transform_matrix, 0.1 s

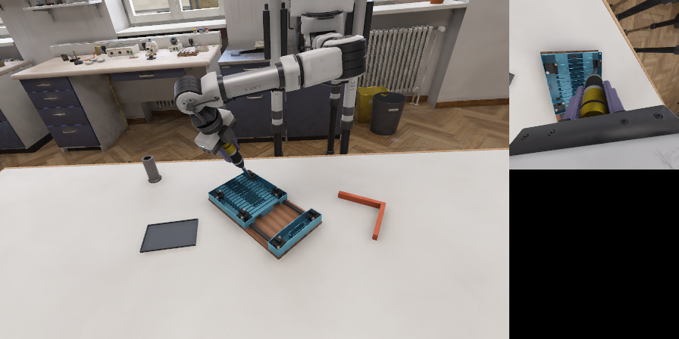R 616 -289 168, -35 25 -90, -76 49 43, 33. Base. Camera 1264 -155 573, -81 -9 -58, -5 100 -8
matrix: -0.548 -0.762 -0.346 0.616 -0.836 0.486 0.254 -0.289 -0.026 0.429 -0.903 0.168; gripper: 0.033
base: 0.000 0.000 0.000

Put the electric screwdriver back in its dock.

matrix: -0.548 -0.761 -0.347 0.617 -0.836 0.486 0.253 -0.290 -0.024 0.429 -0.903 0.175; gripper: 0.000
